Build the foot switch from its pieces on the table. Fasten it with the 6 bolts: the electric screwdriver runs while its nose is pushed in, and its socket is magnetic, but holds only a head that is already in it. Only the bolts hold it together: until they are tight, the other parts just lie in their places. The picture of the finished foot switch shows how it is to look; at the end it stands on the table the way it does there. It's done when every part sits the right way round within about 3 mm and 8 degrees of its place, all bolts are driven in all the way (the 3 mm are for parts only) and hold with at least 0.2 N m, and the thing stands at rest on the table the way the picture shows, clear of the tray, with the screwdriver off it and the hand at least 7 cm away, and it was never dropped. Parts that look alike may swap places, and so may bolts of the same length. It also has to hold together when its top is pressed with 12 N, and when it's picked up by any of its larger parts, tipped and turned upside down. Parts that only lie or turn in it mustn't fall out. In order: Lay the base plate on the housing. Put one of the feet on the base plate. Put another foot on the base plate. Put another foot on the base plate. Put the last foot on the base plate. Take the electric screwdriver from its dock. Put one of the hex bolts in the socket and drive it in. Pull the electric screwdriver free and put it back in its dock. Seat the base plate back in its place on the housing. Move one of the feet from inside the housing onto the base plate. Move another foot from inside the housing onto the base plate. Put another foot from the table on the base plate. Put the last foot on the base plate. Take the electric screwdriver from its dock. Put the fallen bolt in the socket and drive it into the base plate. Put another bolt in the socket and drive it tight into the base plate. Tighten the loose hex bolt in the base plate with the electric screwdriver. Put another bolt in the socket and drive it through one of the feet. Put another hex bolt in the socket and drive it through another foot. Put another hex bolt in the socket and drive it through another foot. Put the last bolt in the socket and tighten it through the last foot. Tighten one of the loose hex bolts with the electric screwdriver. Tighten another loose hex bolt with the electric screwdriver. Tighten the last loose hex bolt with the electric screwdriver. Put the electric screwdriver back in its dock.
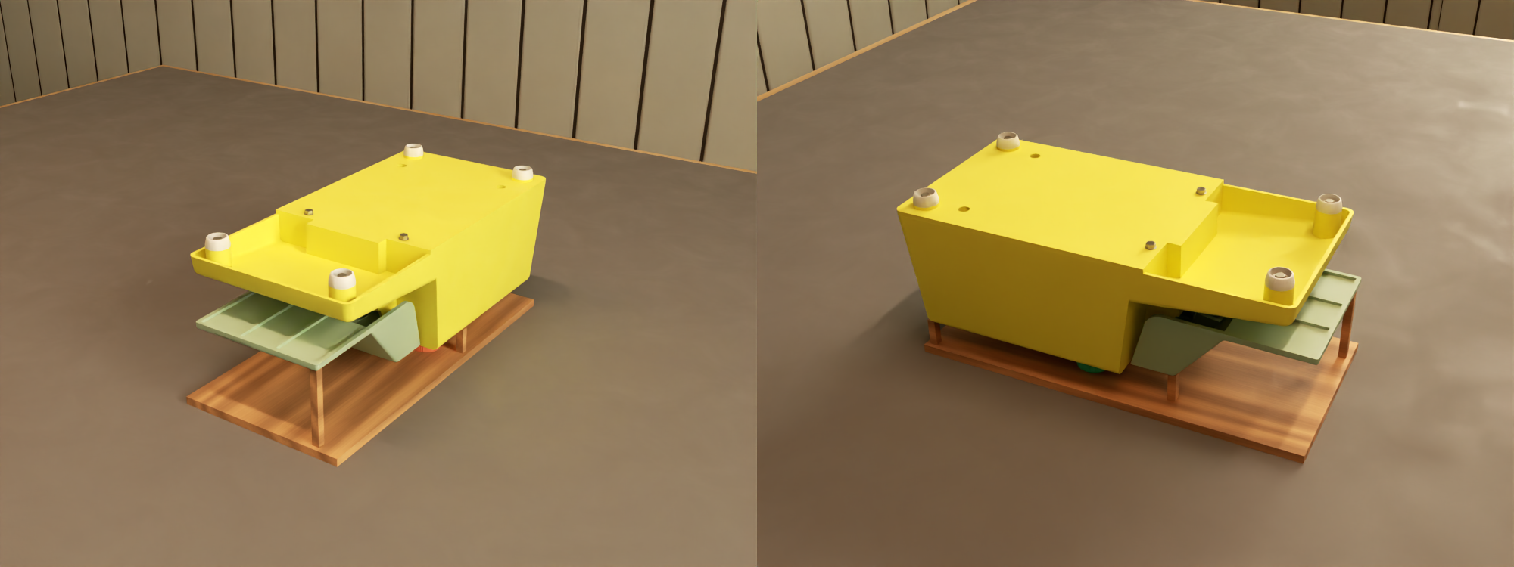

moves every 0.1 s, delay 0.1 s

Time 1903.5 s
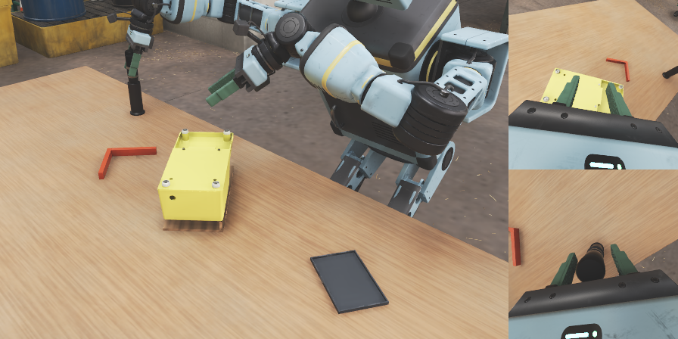C530 R406630620468594487462500593062e484593672 L478600495419559500501500600050e576589443

R511493505e508504506
R516488507
R519482508
R520479509
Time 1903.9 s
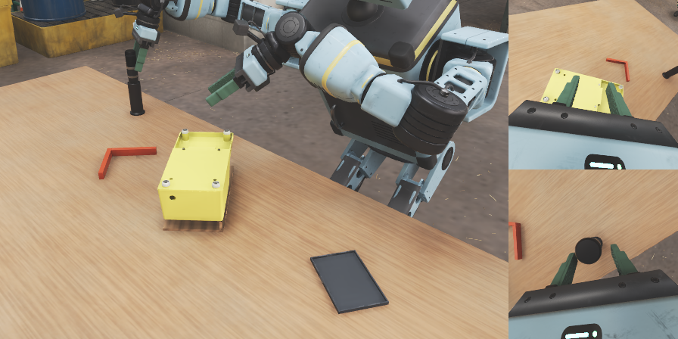C530 R412626622467594487462500593062e487594674 L478600495419559500501500600050e576589443

R519478508
R515480507
R509485504
R505490502
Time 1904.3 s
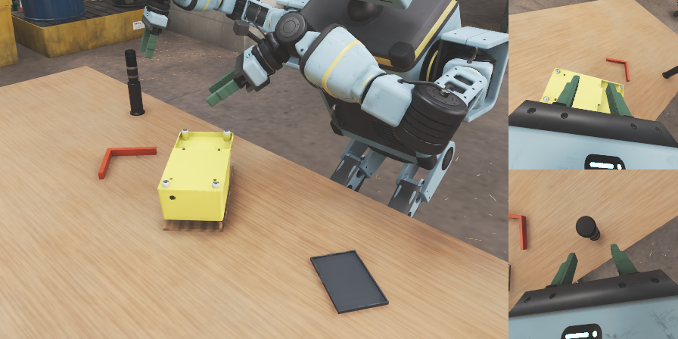C530 R419617625467594487463500593062e492594677 L478600495419559500501500600050e576589443

hold
hold
hold
hold
